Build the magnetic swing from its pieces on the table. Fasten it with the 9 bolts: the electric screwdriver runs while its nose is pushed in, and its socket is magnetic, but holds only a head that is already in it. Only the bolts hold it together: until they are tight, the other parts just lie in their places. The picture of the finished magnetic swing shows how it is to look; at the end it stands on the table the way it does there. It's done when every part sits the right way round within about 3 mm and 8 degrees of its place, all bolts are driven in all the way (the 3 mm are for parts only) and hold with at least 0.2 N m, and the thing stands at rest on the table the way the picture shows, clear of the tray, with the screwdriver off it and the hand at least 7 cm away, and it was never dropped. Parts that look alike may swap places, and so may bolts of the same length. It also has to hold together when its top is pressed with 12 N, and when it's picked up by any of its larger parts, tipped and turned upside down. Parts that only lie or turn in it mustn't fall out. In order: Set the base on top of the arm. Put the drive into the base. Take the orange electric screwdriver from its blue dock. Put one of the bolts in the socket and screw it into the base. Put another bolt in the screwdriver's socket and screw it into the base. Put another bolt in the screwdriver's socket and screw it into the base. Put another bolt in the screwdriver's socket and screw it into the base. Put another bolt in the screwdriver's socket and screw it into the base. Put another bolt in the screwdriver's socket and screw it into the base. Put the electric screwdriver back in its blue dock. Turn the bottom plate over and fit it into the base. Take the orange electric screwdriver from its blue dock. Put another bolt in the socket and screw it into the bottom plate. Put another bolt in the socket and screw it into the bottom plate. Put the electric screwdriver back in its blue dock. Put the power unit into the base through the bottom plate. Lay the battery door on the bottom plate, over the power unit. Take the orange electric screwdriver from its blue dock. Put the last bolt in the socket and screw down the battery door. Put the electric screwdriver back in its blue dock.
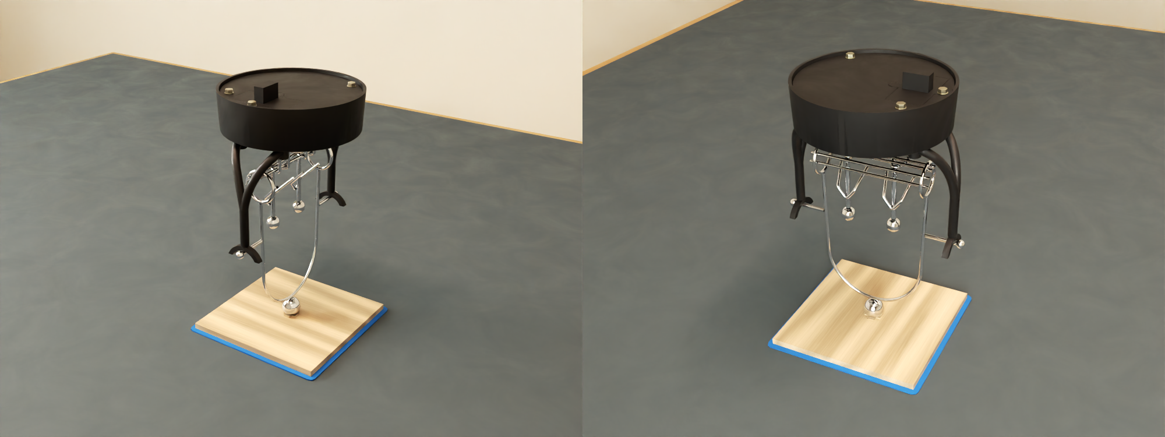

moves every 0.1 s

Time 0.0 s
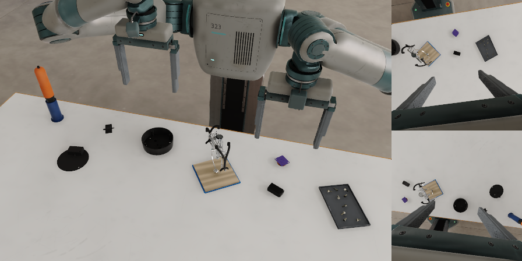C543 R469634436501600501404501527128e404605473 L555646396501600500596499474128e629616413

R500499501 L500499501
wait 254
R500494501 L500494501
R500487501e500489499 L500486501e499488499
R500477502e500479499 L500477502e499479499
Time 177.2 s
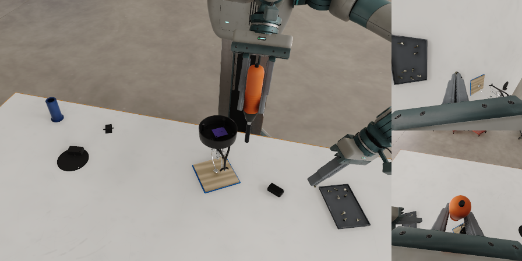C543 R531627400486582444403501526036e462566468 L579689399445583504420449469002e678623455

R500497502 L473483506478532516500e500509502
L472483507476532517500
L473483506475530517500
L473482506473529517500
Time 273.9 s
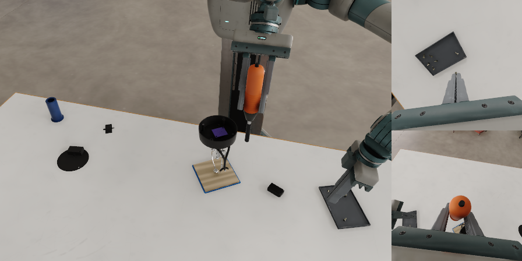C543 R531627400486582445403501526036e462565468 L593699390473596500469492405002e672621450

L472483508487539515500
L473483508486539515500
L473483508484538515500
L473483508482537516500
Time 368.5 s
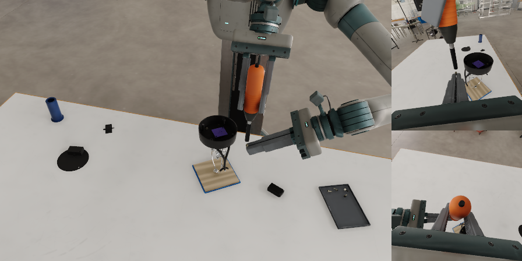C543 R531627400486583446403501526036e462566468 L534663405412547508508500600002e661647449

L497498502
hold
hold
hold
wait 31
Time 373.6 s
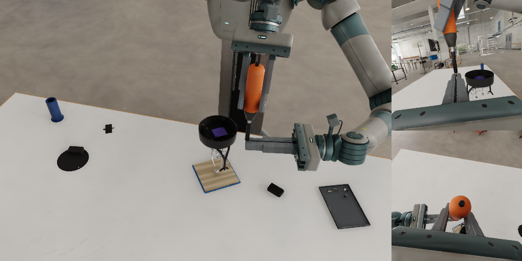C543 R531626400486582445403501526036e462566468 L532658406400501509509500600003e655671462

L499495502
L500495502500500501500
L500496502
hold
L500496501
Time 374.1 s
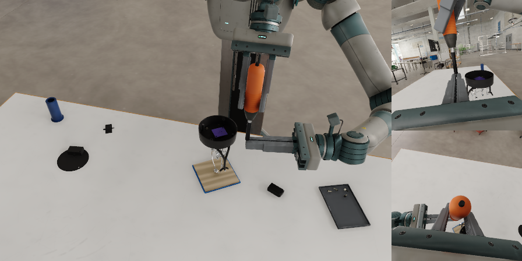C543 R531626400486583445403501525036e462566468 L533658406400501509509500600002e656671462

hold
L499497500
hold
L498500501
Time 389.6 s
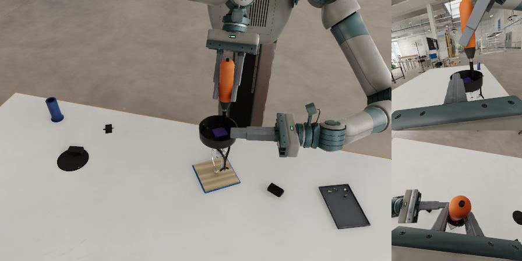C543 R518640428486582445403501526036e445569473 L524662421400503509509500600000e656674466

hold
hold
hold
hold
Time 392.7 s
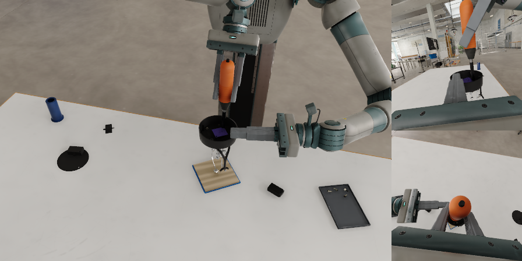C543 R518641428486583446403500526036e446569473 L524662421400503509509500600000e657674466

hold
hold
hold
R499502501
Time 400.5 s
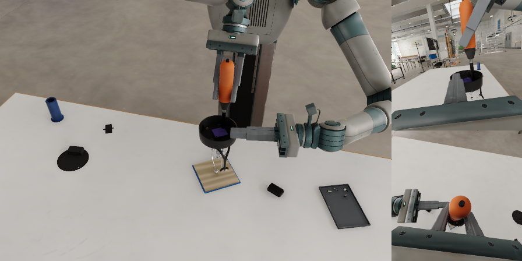C543 R518640428486583446403500526036e446569473 L524662421400503509509500600000e656674467

R499485501
R499478502
R500466501
R502459495 L502500501
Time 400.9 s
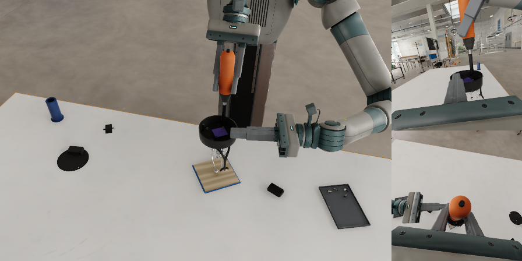C543 R518632428486583446403500526036e445565475 L524662421400503509509500600000e656674467

R510466479 L508498500
R517480462 L517494499
R523492451 L531488498501500498500
R524498451 L541487497505499495500
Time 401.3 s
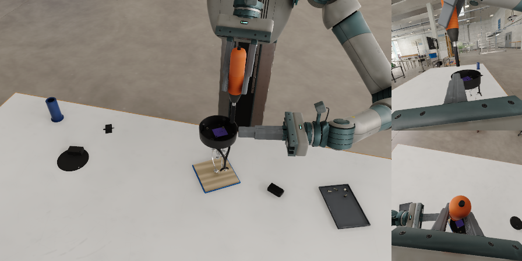C543 R524626414486583447403500526036e451562473 L531660420400504509509499600000e660672468

R521500459 L546496497515498488500
R516500468 L545507497524497481500
R510500478 L541517497530495476500
R506501485 L537521497532492474500
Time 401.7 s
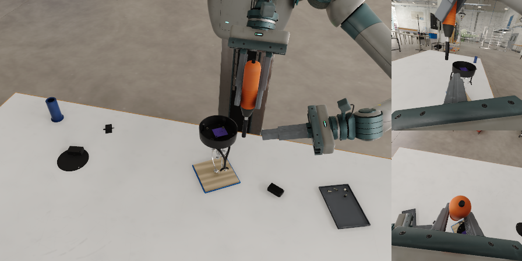C543 R529626402486583446403500526036e460565469 L547663418403525509501469595000e675656467

R503501492 L536524497532489474500
R502499496 L537524496531486474514
R501498498 L538525496530484474507
L538524496528482473500
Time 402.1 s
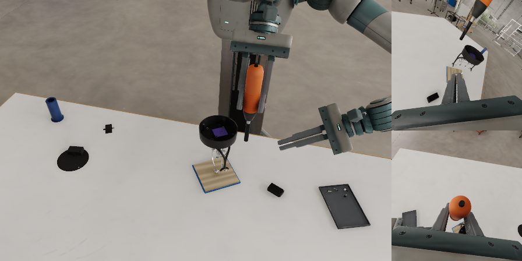C543 R530627400486583446403500526036e461566468 L560672416414551508471440575004e683640466

R500498501 L539524496527480473500
R500498501 L539523496526478473500
L540523496524475474500
L540522496522474474504
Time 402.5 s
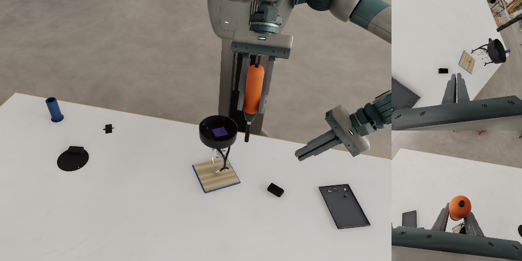C543 R531627400486583446403500526036e462566468 L574681414433574506434437541004e685631464

L540522497520472474500
L540521497518470474500e496486491
L540521496516469474500
L540520496513468474503
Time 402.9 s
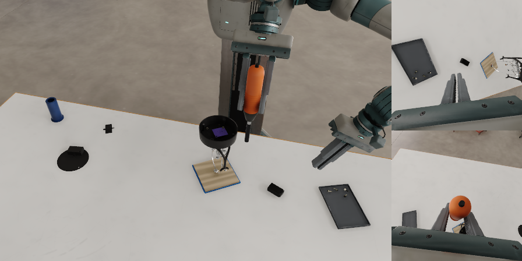C543 R531627400486583446403500526036e462566468 L588689412457590504410457500008e685626462

L541520495511467475500
L541521495508466475500
L541523496506465475500
L537525497503468477500
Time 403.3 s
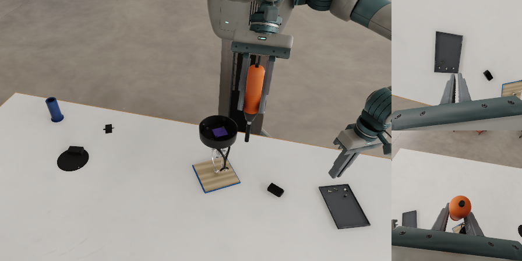C543 R531627400486583446403500526036e462566468 L603697410485599502410487458008e682625459

L529528498501475482500
L520529498500483488500
L510524499500490493500
L504517500
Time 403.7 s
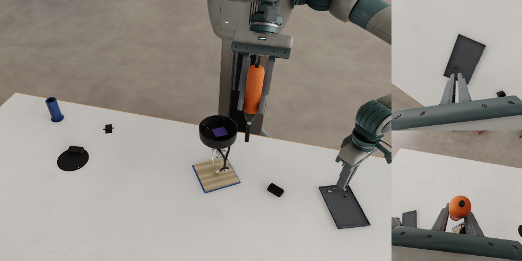C543 R531627400486583446403500526036e462566468 L610707408499600501420500441008e680628458

L500511501
L499506502
L498503502
hold
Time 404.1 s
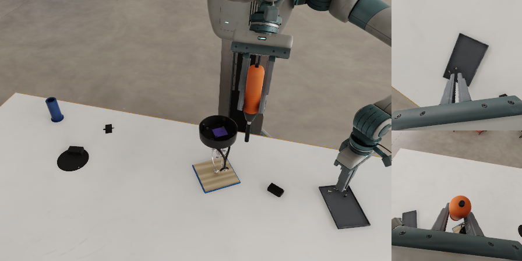C543 R531627400486583446403500526036e462566468 L610710408499600501420500440008e679629458

hold
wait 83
L500499501
L499503501
L499508501
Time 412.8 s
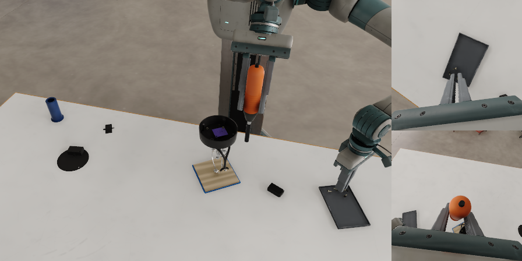C543 R531627400486583446403500526036e462566468 L610710408499600501420500440008e679630457

L498510501499500500500
L499509501
L499507501
L499505501
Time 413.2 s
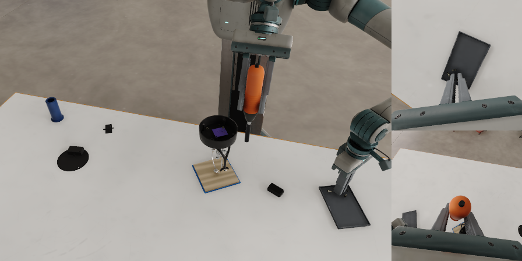C543 R531627400486583446403500526036e462566468 L609714408499600500420499440008e678631458

L499503501
hold
hold
L500499501500500500497
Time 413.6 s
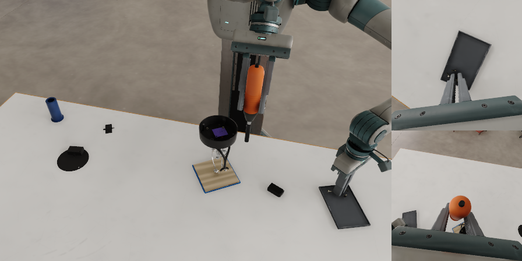C543 R531627400486583446403500526036e462566468 L609715408499600500420499440008e678632458

hold
hold
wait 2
L499496501
L499492499
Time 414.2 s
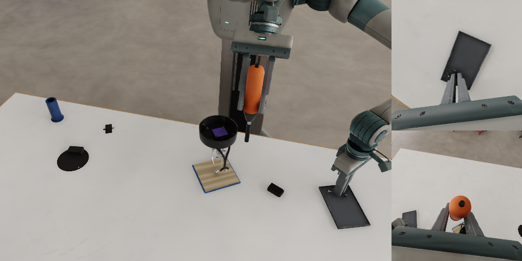C543 R531627400486583446403500526036e462566468 L609715408499600500420499440006e678632458

L497491493e495496493
L496493487
L496497483
L497500482
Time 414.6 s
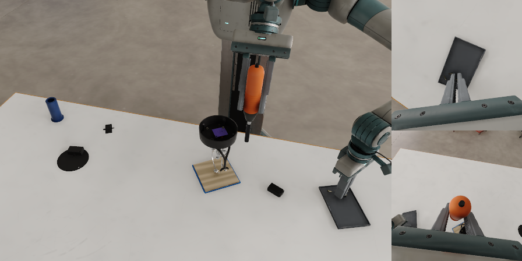C543 R531627400486583446403500526036e462567468 L608713403499600500420500440006e676631455

L497503487
L498505493
L499504498
hold
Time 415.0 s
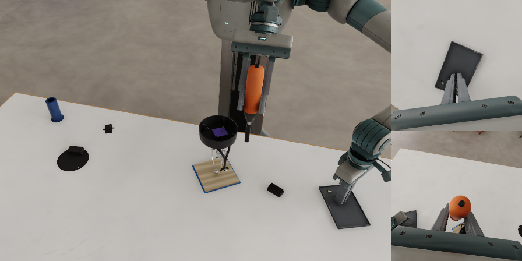C543 R531627400486583446403500526036e462567468 L608715400499600500420500440006e674632453

hold
hold
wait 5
L499499502500500500505
hold
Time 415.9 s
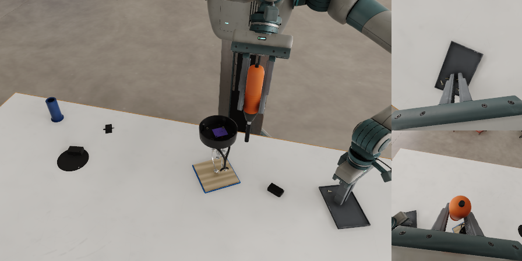C543 R531627400486583446403500526036e462567468 L608715400499600500420499440011e674632453

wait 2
L499498502
L497497505501500501500
L494497509503500502500
L492497511504499503500
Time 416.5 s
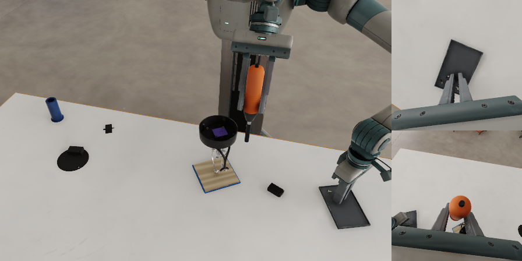C543 R531627400486583446403500526036e462567468 L607715402498600502420499440011e674632454

L492498511504499503500
L494499508
L497501506
L498501503
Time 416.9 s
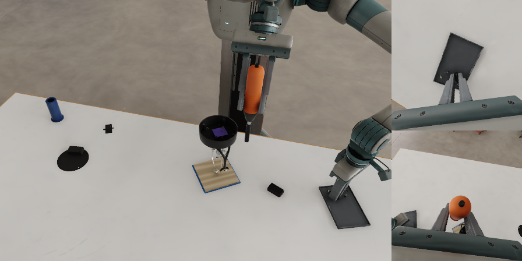C543 R531627400486583446403500526036e462567468 L605715404495600505420499440011e674633454

hold
L499500501
L500500501500500500489
hold
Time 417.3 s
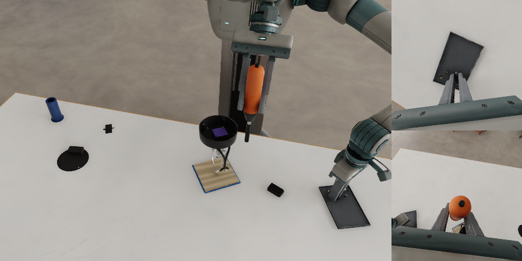C543 R531627400486583446403500526036e462567468 L605715405495600505420499440002e674633454

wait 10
L499499501
hold
hold
hold
hold
hold
hold
hold
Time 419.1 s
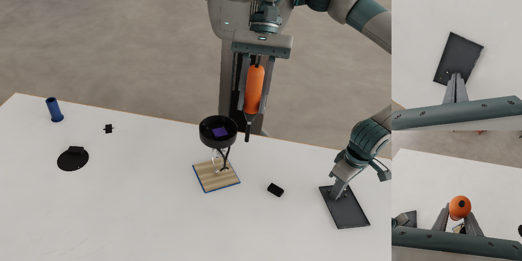C543 R531627400486583446403500526036e462567468 L605715404495600505420500440002e674633454

L500494501
L500486501
L496473501500505503500
L489461501500511507500
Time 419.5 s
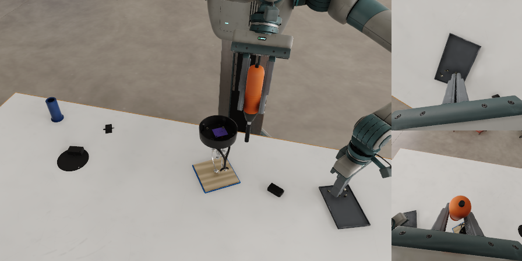C543 R531627400486583446403500526036e462567468 L604710404494600505418498442002e675631454

L478460501498521512500
L469466500496529518500
L464474500494535521500
L463477501492536523500e503500504
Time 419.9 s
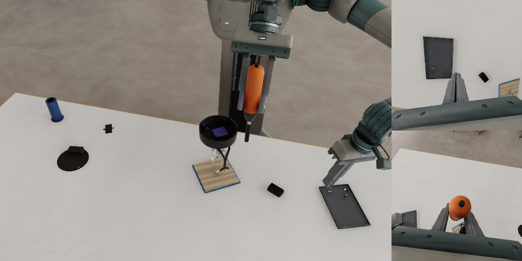C543 R531627400486583446403500526036e462567468 L594698404475597506406477475002e676629455

L463477501489536524500
L462477500486535524500
L463478500484534524500
L462478500482533524500
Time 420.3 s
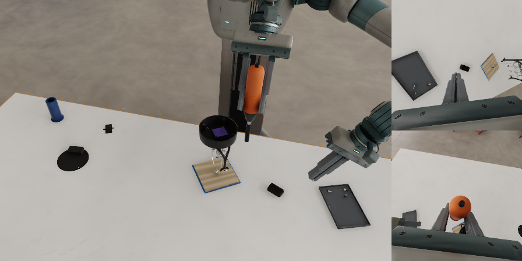C543 R531627400486583446403500526036e462566468 L581690405451587508416450521002e677630456

L463477500479532524500
L462477501477531524500
L462476501475529524500
L462476501474527524500
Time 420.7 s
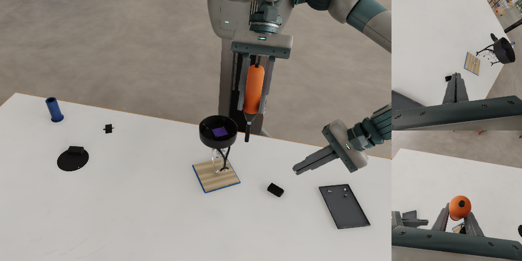C543 R531627400486583446403500526036e462566468 L568683405430571508448442563002e677635458

L463476501472525524500
L464476500471523524500
L464475500469521524500
L465474501467519524500
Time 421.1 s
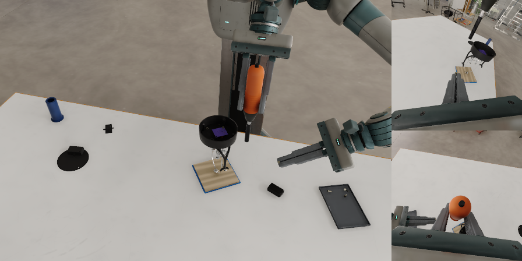C543 R531627400486583446403500526036e462566468 L555675404414551508485460591002e674643459

L463473501466517524500
L461473501467515523500
L460475502474511518500
R499498502 L462478503483506512500e476517490
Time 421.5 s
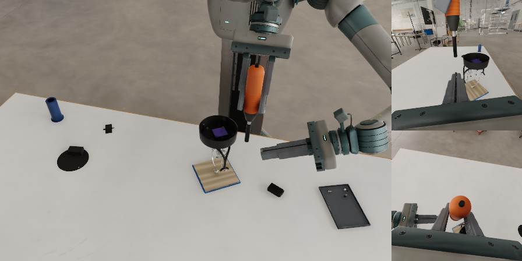C543 R531627400486583446403500526036e462566468 L542666405405530509508495600002e666655459

L468484503
L476489504
L484493503
L490496503499500500500
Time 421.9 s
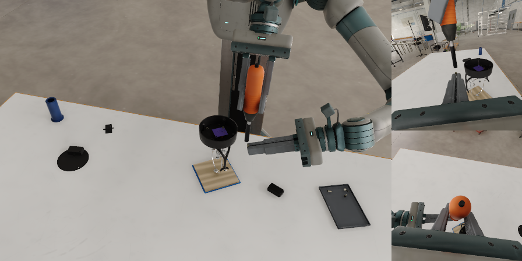C543 R531627400486583446403500526036e462566468 L534663405404528509509499600002e661656456

L494497502
hold
L498498502
hold
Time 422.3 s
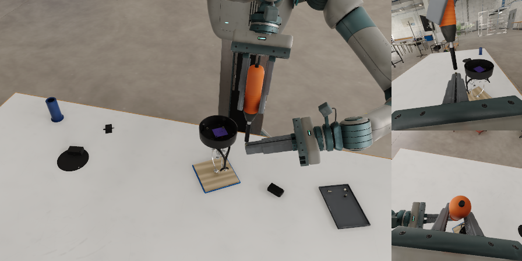C543 R531627400486583446403500526036e462566468 L533662405404528509509500600002e660657455

hold
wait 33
L499497501500500500509
L499494501
L500492501
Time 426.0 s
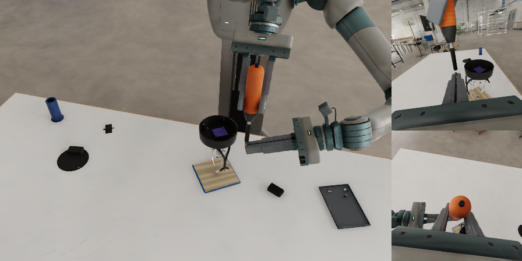C543 R531627400486583446403500526036e462566468 L533662405404528509509500600002e660656455

L500491502500500500509
L500492502
L499494502500500502509
L499495501500500505500
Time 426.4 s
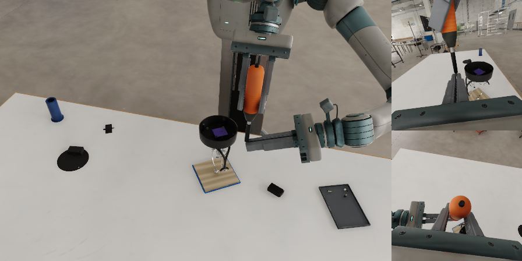C543 R531627400486583445403500526036e462566468 L533659406404527509509500600002e661655454

L498496501501500509500
L498495501501500512500
L497495502501500514509
L497495501501499515500
